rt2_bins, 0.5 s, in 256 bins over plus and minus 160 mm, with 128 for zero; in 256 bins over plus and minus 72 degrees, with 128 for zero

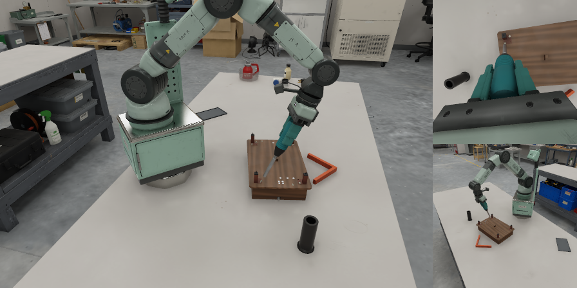R 321 301 237, -15 -33 -93, -88 47 -3, 36. Camera 920 -245 697, -76 39 -52, 46 89 -2

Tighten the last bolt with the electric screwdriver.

0 127 125 121 128 128 128 255
